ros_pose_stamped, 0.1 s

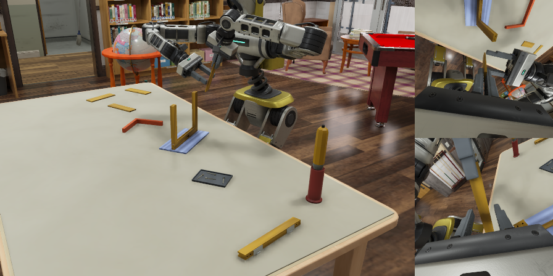R 318 28 229, -29 85 -44, 94 17 -28, 45. L 324 78 292, -16 -50 -85, 29 -85 45, 5. Base. Camera 1366 1156 613, -63 -68 -39, -73 68 0
right_pose: {position: {x: 0.3179, y: 0.0284, z: 0.2292}, orientation: {x: -0.598, y: -0.602, z: -0.235, w: 0.473}}
right_gripper: {position: 0.0453}
left_pose: {position: {x: 0.3244, y: 0.0782, z: 0.2923}, orientation: {x: 0.954, y: 0.123, z: -0.115, w: 0.249}}
left_gripper: {position: 0.0046}
base: {forward: 0.0000, left: 0.0000, turn_left: 0.000}

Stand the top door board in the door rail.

right_pose: {position: {x: 0.3246, y: 0.0004, z: 0.2413}, orientation: {x: -0.599, y: -0.605, z: -0.235, w: 0.470}}
left_pose: {position: {x: 0.3244, y: 0.0781, z: 0.2925}, orientation: {x: 0.954, y: 0.123, z: -0.115, w: 0.249}}
left_gripper: {position: 0.0000}
base: {forward: -0.0001, left: 0.0000, turn_left: 0.000}
